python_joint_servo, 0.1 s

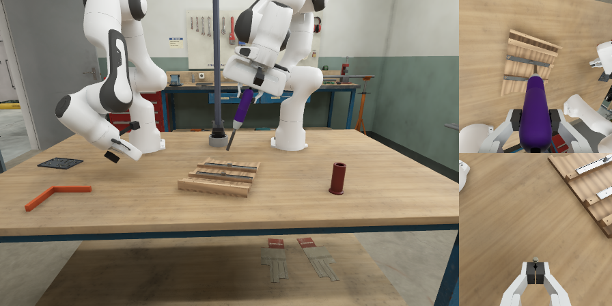R joints 0 16 -3 139 30 64 18, 425 -308 853, -49 46 -74, 69 73 0, 2. L joints 33 -13 -5 140 23 45 13, 466 98 1067, 0 -34 -94, 0 -94 34, 34. Camera 1343 5 1186, -94 4 -33, 4 100 0
right.servo_j([0.007, 0.278, -0.057, 2.422, 0.524, 1.108, 0.306])
right.gripper.move(0.002)
left.servo_j([0.581, -0.235, -0.083, 2.451, 0.410, 0.793, 0.227])
left.gripper.move(0.034)

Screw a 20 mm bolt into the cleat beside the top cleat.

right.servo_j([0.039, 0.347, -0.006, 2.332, 0.592, 1.206, 0.401])
right.gripper.move(0.000)
left.servo_j([0.632, -0.207, -0.044, 2.442, 0.501, 0.729, 0.238])
left.gripper.move(0.000)
